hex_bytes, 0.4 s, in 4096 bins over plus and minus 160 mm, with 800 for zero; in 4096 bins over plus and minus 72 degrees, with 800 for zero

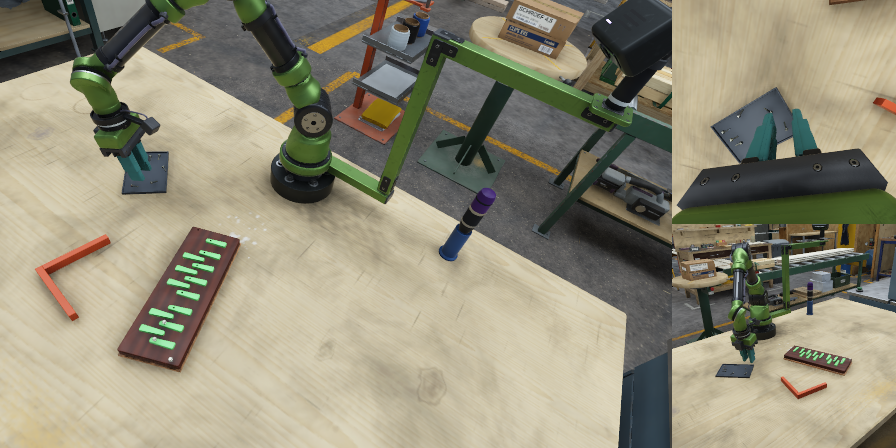R -335 633 648, 19 98 -2, -11 0 -99, 25. Camera 1460, 13 74 65, 98 -18 0

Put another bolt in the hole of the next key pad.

64F5FE8887BE702A8ABBD
